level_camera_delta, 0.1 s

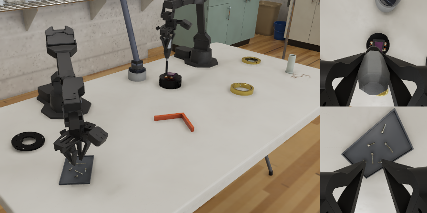R -252 651 899, -1 100 2, 48 -1 88, 30. L 45 492 1629, -2 100 2, 32 -1 95, 33. Camera 703, 1 45 89, 100 -2 0

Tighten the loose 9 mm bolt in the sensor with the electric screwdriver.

R500500500500500500501 L500502500500500500496
